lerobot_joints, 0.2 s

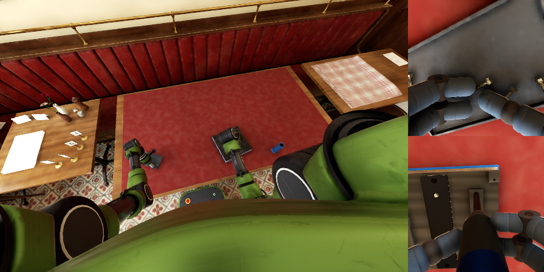R joints -5 -16 113 -39 -89 -103, 374 -264 903, -1 1 -100, -26 97 1, 18, tips 0 -17 126, 12 21 130, -12 16 129. L joints 15 9 65 9 -104 15, 447 305 766, 12 6 -99, -85 -50 -14, 3, tips 0 11 130, 12 -9 131, -12 -10 130. Torso joints 752. Base. Camera 91 -12 1738, 43 -10 -89, -23 -97 0
{"right_j1.pos": -4.5, "right_j2.pos": -15.8, "right_j3.pos": 112.8, "right_j4.pos": -38.5, "right_j5.pos": -89.2, "right_j6.pos": -102.8, "right_grip.pos": 15, "right_thumb_x.pos": 0.0, "right_thumb_y.pos": -17.0, "right_thumb_z.pos": 126.5, "right_index_x.pos": 11.5, "right_index_y.pos": 20.7, "right_index_z.pos": 130.0, "right_middle_x.pos": -11.5, "right_middle_y.pos": 16.1, "right_middle_z.pos": 128.7, "left_j1.pos": 14.7, "left_j2.pos": 9.1, "left_j3.pos": 64.5, "left_j4.pos": 8.7, "left_j5.pos": -104.4, "left_j6.pos": 15.4, "left_grip.pos": 2, "left_thumb_x.pos": 0.0, "left_thumb_y.pos": 10.7, "left_thumb_z.pos": 129.9, "left_index_x.pos": 11.5, "left_index_y.pos": -9.3, "left_index_z.pos": 130.7, "left_middle_x.pos": -11.5, "left_middle_y.pos": -9.7, "left_middle_z.pos": 130.5, "t1.pos": 752.3, "forward.pos": 0.0, "left.pos": 0.0, "turn_left.pos": 0.0}

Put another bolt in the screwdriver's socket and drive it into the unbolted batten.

{"right_j1.pos": -4.6, "right_j2.pos": -16.0, "right_j3.pos": 111.3, "right_j4.pos": -38.5, "right_j5.pos": -88.0, "right_j6.pos": -101.8, "right_grip.pos": 3, "right_thumb_x.pos": 0.0, "right_thumb_y.pos": 0.6, "right_thumb_z.pos": 115.9, "right_index_x.pos": 11.5, "right_index_y.pos": 3.1, "right_index_z.pos": 122.0, "right_middle_x.pos": -11.5, "right_middle_y.pos": 3.8, "right_middle_z.pos": 122.9, "left_j1.pos": 14.7, "left_j2.pos": 9.4, "left_j3.pos": 63.2, "left_j4.pos": 8.7, "left_j5.pos": -103.5, "left_j6.pos": 15.3, "left_grip.pos": 0, "left_thumb_x.pos": 0.0, "left_thumb_y.pos": 7.7, "left_thumb_z.pos": 129.9, "left_index_x.pos": 11.5, "left_index_y.pos": -6.3, "left_index_z.pos": 130.7, "left_middle_x.pos": -11.5, "left_middle_y.pos": -6.6, "left_middle_z.pos": 130.5, "t1.pos": 751.5, "forward.pos": 0.0, "left.pos": 0.1, "turn_left.pos": 0.0}
